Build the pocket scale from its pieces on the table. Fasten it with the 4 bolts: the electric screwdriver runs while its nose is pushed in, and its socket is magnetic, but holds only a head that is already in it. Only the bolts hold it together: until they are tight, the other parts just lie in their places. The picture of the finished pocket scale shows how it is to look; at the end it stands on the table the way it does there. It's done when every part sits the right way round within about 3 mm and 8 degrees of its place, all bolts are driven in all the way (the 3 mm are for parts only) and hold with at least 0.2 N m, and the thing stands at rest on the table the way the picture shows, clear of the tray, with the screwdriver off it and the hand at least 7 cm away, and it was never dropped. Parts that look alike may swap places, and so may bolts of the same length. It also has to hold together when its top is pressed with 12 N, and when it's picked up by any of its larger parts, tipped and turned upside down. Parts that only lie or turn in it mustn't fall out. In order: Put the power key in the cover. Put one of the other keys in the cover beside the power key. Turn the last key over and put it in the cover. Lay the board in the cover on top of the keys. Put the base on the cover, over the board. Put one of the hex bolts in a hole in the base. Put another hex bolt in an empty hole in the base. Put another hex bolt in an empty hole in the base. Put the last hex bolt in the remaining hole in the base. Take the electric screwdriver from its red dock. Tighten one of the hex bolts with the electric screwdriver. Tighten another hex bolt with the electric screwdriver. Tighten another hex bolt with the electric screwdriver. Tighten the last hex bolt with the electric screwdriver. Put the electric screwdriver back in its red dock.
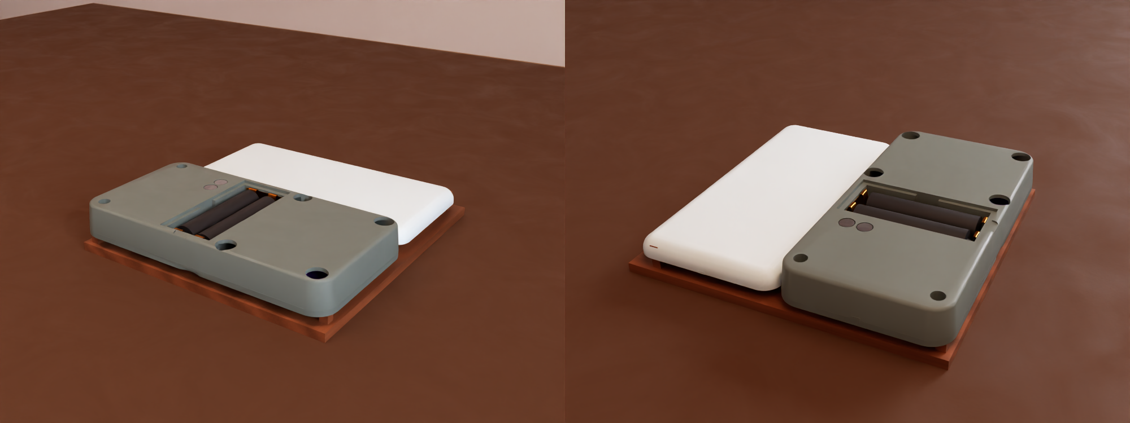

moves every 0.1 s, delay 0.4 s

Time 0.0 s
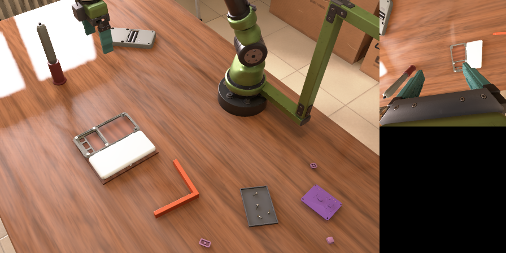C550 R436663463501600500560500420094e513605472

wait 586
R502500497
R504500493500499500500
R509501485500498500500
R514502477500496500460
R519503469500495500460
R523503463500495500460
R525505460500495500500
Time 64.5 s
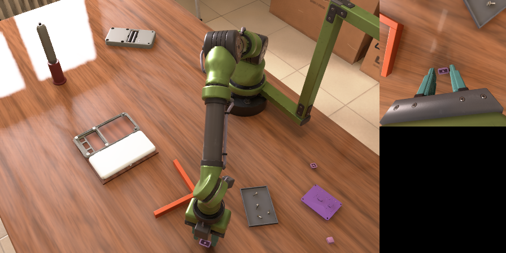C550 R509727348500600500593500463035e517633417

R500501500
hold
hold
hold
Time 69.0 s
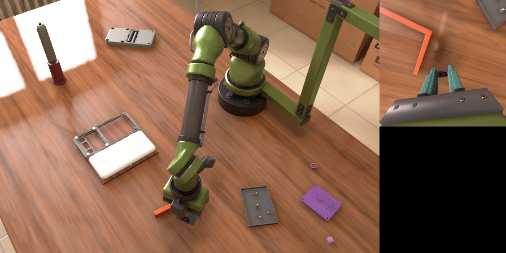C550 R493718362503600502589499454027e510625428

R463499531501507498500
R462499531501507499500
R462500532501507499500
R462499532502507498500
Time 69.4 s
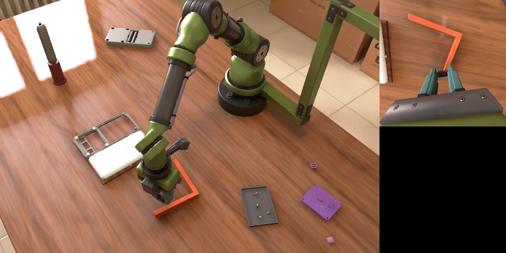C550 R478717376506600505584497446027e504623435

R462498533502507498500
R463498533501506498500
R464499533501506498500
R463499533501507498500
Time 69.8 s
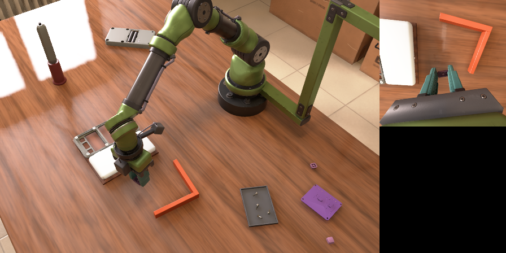C550 R461717389509599505578496437027e498623441

R463500533501507498500
R463500532501507498500
R462500531501506498500
R465501529501506499500
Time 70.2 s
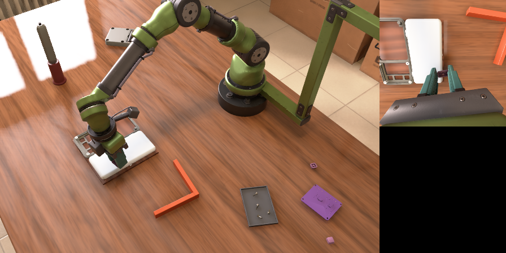C550 R446716403513599506571495430027e492626447

R469504527501506499500
R476506521500504499500
R483508515500503499500
R490507508
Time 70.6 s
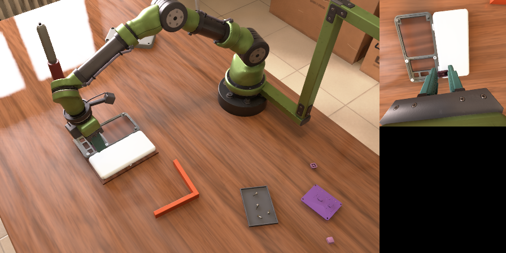C550 R430716417516598506564494423027e484633451

R496505503
hold
R500501500
hold
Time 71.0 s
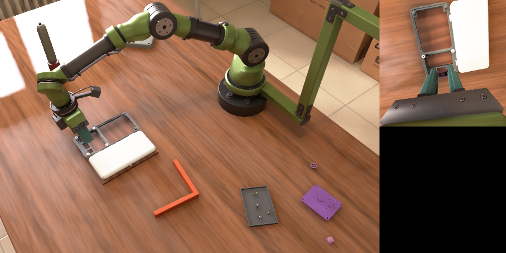C550 R422719423518598505560493420027e480639452

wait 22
R500502500
R501506499
R501509499500501499500
R501511499
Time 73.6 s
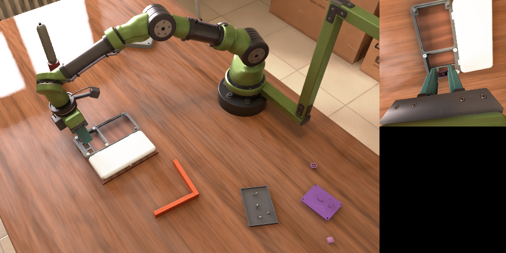C550 R422720423518598505560493420027e479640453

R500510499
R500509499
R500506499
R500504499
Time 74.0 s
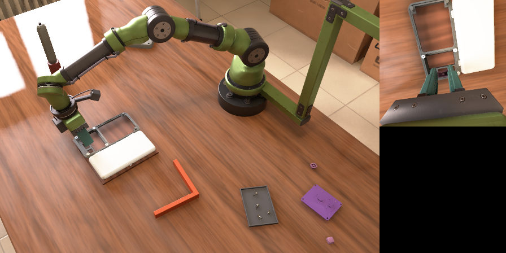C550 R422722423519598505559493420027e478641452

hold
hold
R499501500
hold
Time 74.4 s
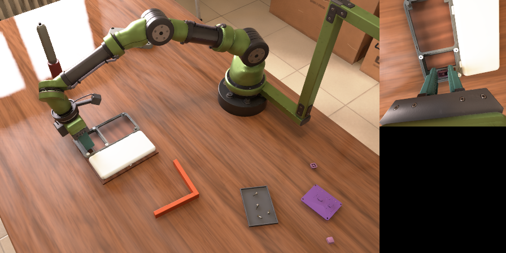C550 R422726423519598505559493420027e478643452

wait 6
R499501500500500501514
R499501500500500501503
hold
hold
hold
hold
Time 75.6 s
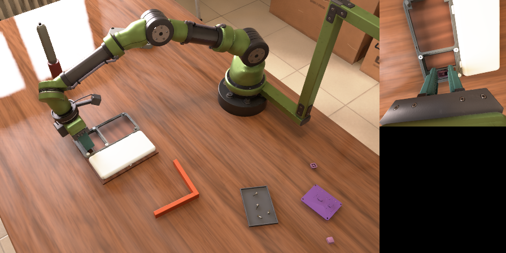C550 R422726423519598505559493420027e478643452

hold
hold
hold
hold
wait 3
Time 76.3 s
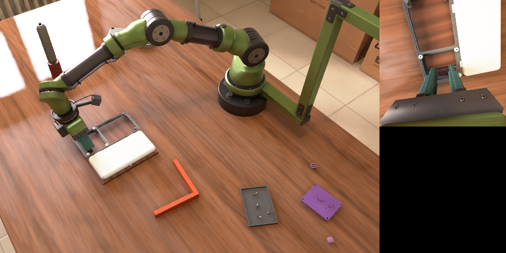C550 R422726423518598505559493420030e477643452

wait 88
R499500501
hold
R499500501
R499500501
R499500502
hold
R499500502
R500500501
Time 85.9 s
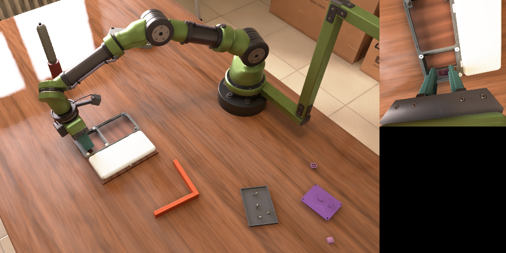C550 R421726423519598505559493420031e477643452

hold
R501500499
hold
R501500499
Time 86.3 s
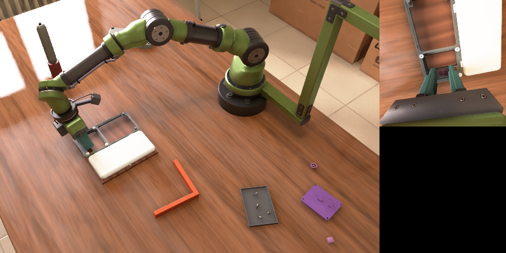C550 R421726424518598505559493420031e477643452

hold
hold
hold
hold
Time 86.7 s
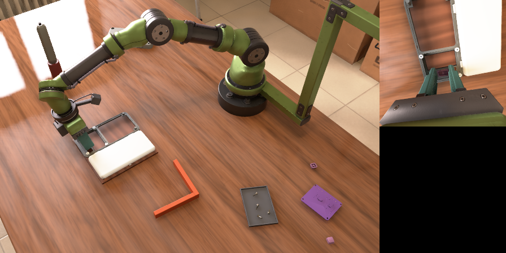C550 R422726424518598505559493420030e477643452

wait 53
R500500500499500502500
R500501500499500505500
R501501500499500507500e506484507
R501501500499500508500
R500501501499500508500
R500501501499500506500
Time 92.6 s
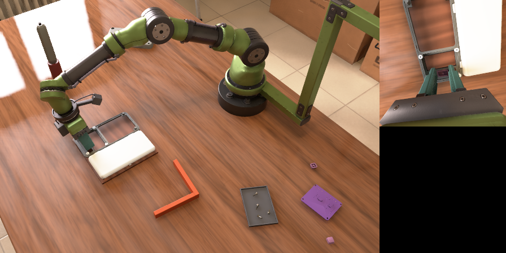C550 R422726423516599504560494420030e478642452

R500501501499501503500
R500501500
R500501500500500501500
hold
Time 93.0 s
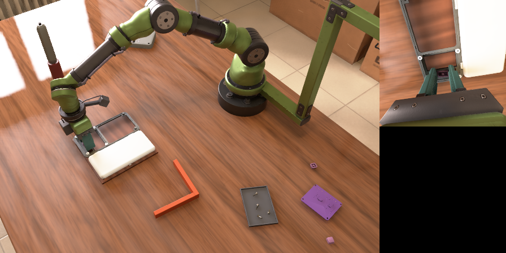C550 R422727424505600503560499420030e481635455

hold
hold
hold
hold
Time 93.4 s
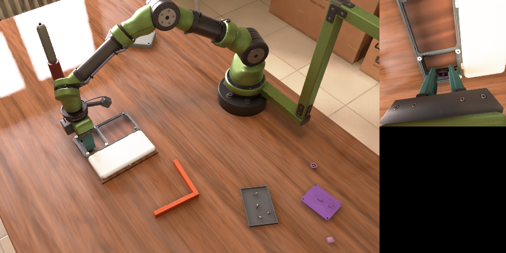C550 R422727424503600502560500420030e482634455

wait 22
R500500500500500500494
hold
hold
R500500500500500500504
hold
hold
hold
hold
hold
hold
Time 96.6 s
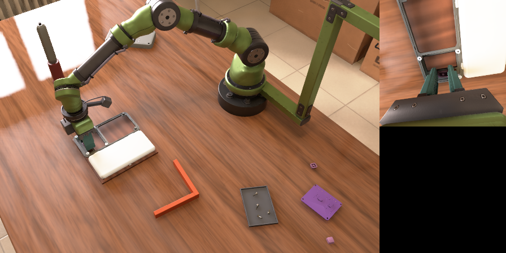C550 R422727424503600502560500420027e482634455

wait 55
R500500499
hold
R500499499
R500499500
hold
R500500501
hold
R500500500
hold
hold
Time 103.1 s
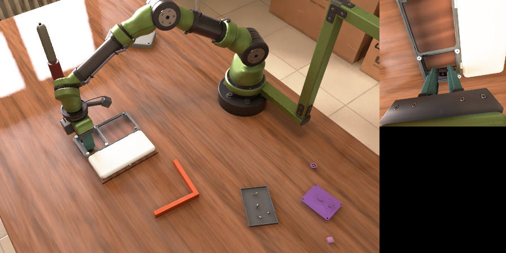C550 R422727423503600502560500420024e482634455

hold
hold
hold
hold
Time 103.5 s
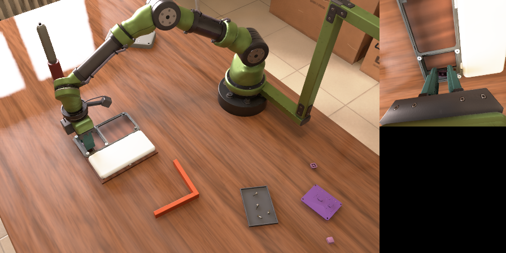C550 R422727423503600502560500420024e482634455

hold
hold
hold
hold
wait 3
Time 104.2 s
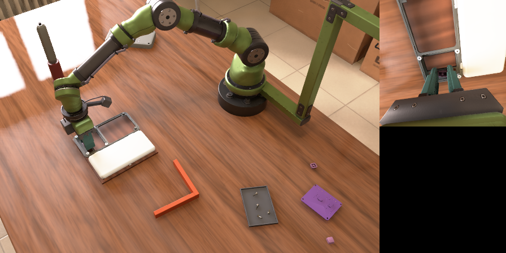C550 R422727423503600502560500420024e482634455

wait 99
R500499500
R500498500
R500496500500499500500
R500494500500498500500
R500494500500495500500
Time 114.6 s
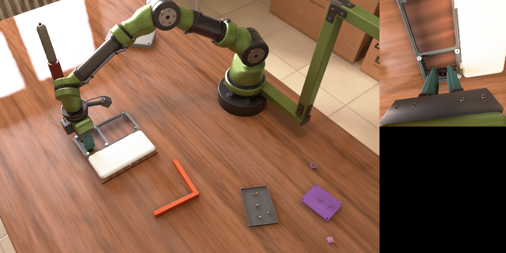C550 R422727423503600502560500420024e482634455

R499496500500490501500
R499498500500486501500
R499499500500483501500
R499499500501481501497
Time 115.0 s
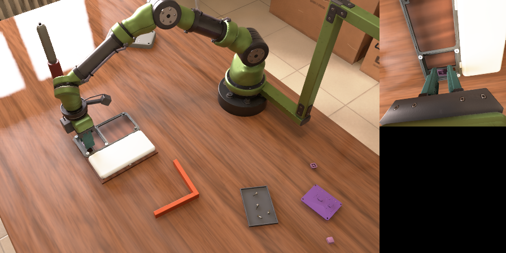C550 R422725423503600502562500422024e482633455

R499500500501481501507
R500500499500481501500
R500500500500481501500
R500499500500481501500
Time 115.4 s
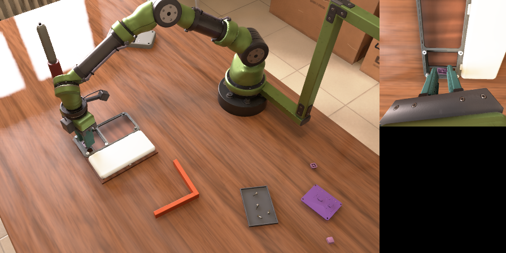C550 R422724423501600503579501439024e482632456

R499500500500481501500
R499500500500482501500
R499500500500482501500
R499500500499481501500
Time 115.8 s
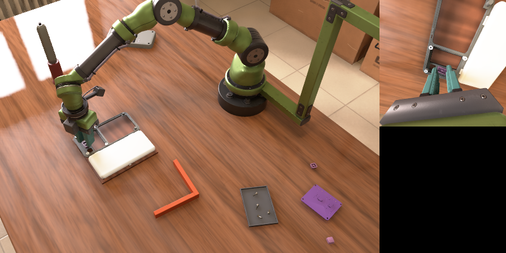C550 R422724423499600503592503460021e482632457

R499500500499481501500
R499500500499481501500
R499500500500481502500
R499500500500481502500
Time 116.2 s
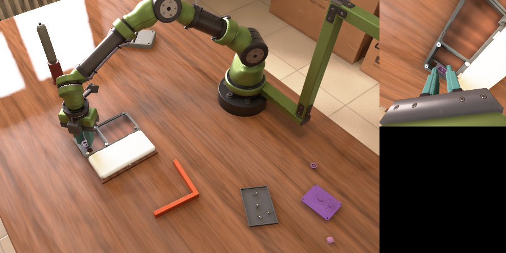C550 R421724423496600502600504491021e482631460

R499500500499482501500
R499499499499482500500
R499500499499481501500
R499500499499481501500
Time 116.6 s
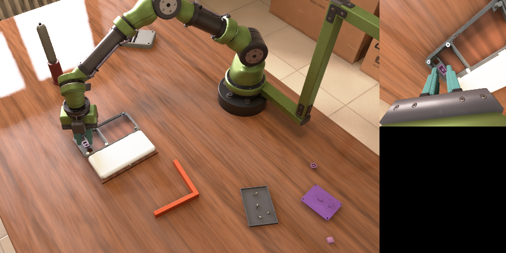C550 R421724423494600500599506516021e482631462

R500500500499482501500
R500500500499485500500
R500500500500490500500
R500500499500494500500
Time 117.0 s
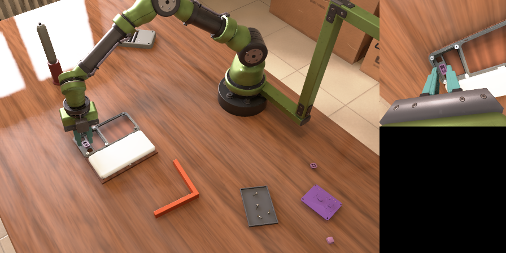C550 R420724423493600497589508546021e481631465

hold
hold
hold
hold
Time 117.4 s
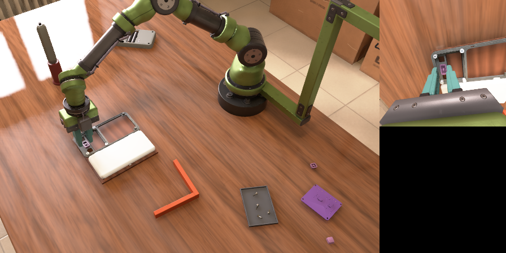C550 R420724423494600495580508560021e481631467

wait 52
R500501500
R500503500
R501505501
R501505501
R501505500500501501500
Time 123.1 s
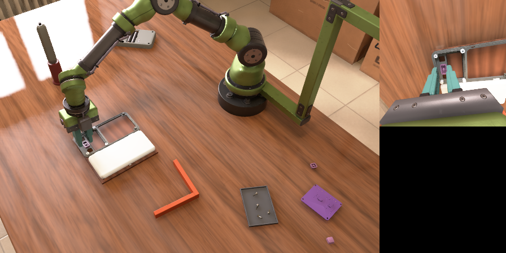C550 R420724423494600495580508560021e481631467

R500504500
R500502500500500500500
hold
hold
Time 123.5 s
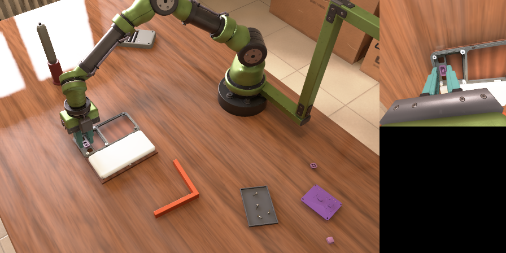C550 R421725423493600495580508560021e480632467

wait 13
R500500500500500500492
hold
hold
hold
hold
hold
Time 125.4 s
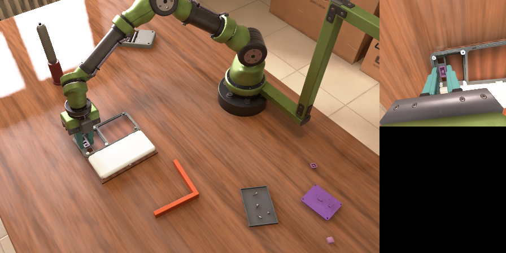C550 R421726423493600495580509559021e480632467

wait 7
R500500500501500501500
R500500500502500501500
R500499500502500501500
R500499499502500502500
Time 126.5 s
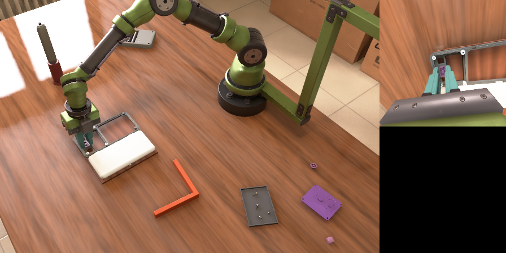C550 R421726423493600495580509559016e480632467

R500499499503500502500
R500499500503500502500
R499499501
R499500501
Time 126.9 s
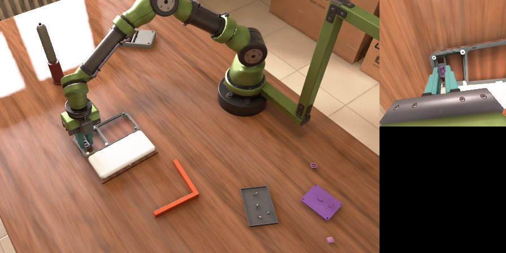C550 R421726423492600497580509560016e481632466

R499500502
hold
hold
hold
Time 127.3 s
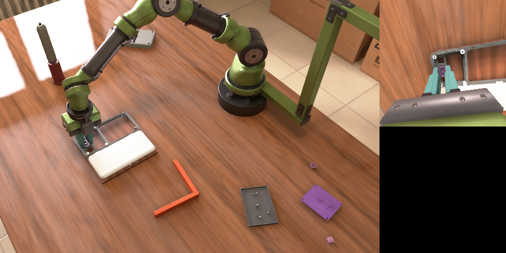C550 R420726423489599500580509560016e481631464

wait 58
R500501500500501500500
hold
R500500500500501500500
hold
hold
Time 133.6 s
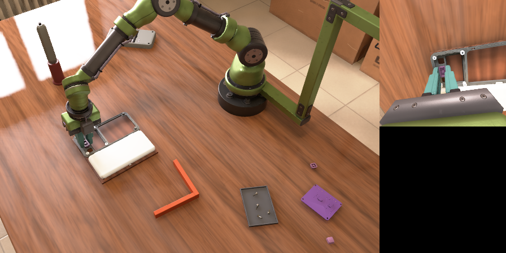C550 R420726423489599500580509560016e481631464

hold
hold
hold
hold
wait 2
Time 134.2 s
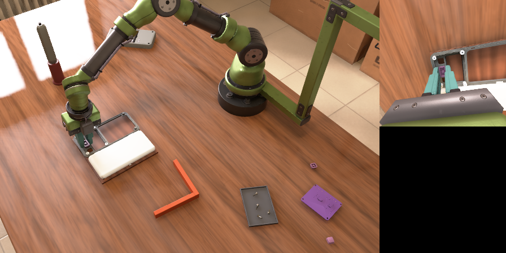C550 R420726423489599500580509559016e482631464

hold
hold
hold
hold
hold
hold
hold
hold
hold
hold
hold
hold
hold
R500500500500500500503
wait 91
R500496500
R501490499
R502484497500501500500
R505480493500502500500
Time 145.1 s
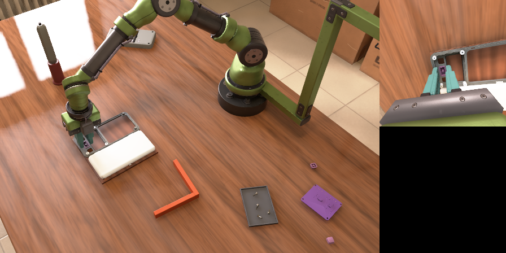C550 R420726423489599500580509559019e482631464

R511480486500504500500
R518483479501507499500
R524489471501509499500
R528495466501510500500e510494483
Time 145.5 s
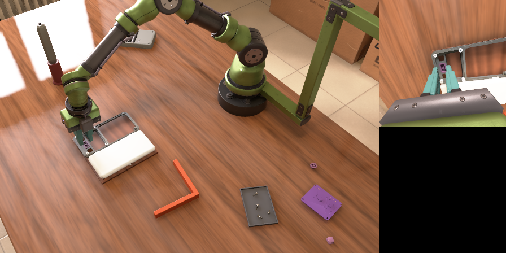C550 R421721423489599500581509558019e483629464

R532499466501511500500
R533500466501512500505
R535499467501512500500
R537499468501512500500
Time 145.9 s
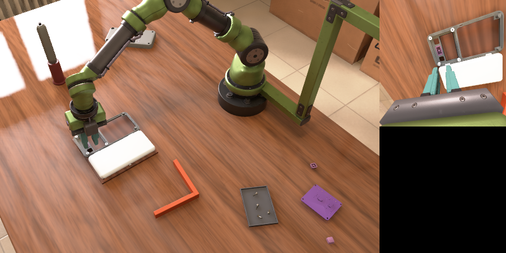C550 R431715411490599503588508547019e489624457

R539500471501512499500
R540500473501512499500
R540499475501512500500
R542500476501512500500
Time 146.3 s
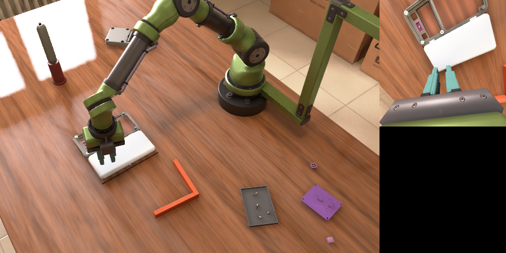C550 R446714397490599506595508531023e494622449

R543501478501512499500
R544502479501512499500
R545502482501513499500
R546501484501513499500
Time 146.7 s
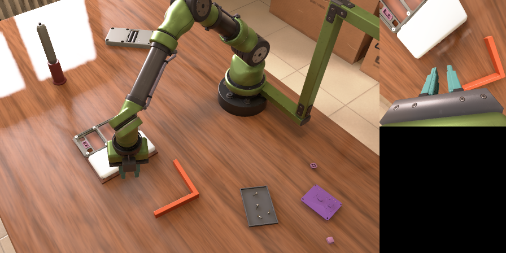C550 R463714386492599509599507514024e501621441

R547501487501513499500
R548502489501513499500
R548502490500513499500
R548501492500513499500
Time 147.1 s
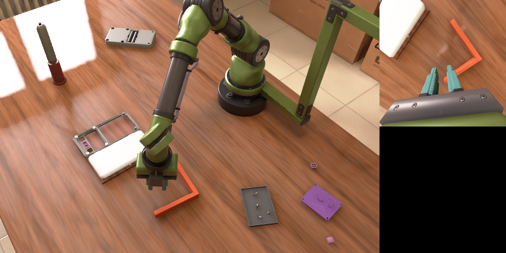C550 R483715378495599512600506495024e508620436

R549501494501513499500
R549501497501513499500
R549501500501513498500e513496498
R548501502501514498500
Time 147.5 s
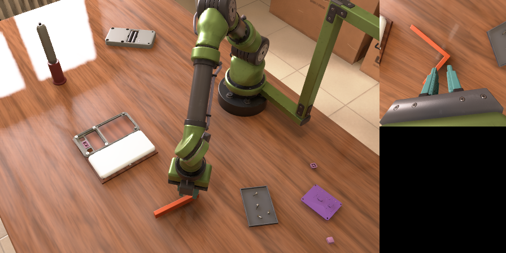C550 R503716374498599514597505476024e516618432

R548500504500514499500
R548500506500514499500
R547501509501514498500
R546502511501514498500
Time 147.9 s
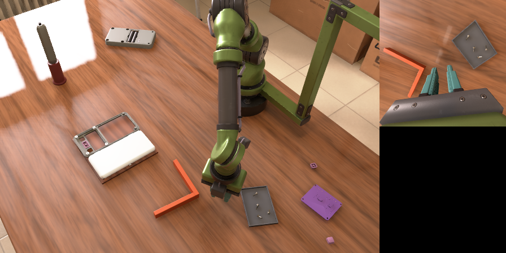C550 R524716374503599515590504457024e522617431

R546502514500515498500
R546501515500515499500
R545502517501515499500
R543502519500515498500
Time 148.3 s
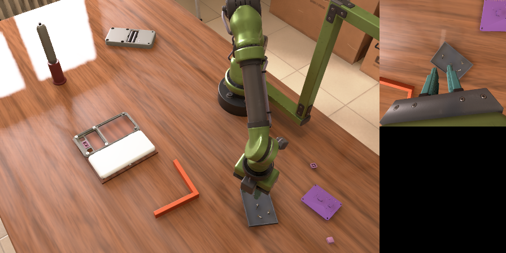C550 R544717377507599515580503440024e530614431

R541502521500515498500
R540501523500515498500
R539501527500516498500
R537502529500516498500
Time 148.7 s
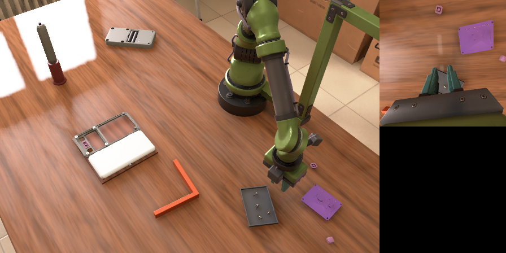C550 R561717384511598513566503425024e535612433

R534504528500515498500
R530506526500514499500
R522508521500511499500
R514508515500507499500
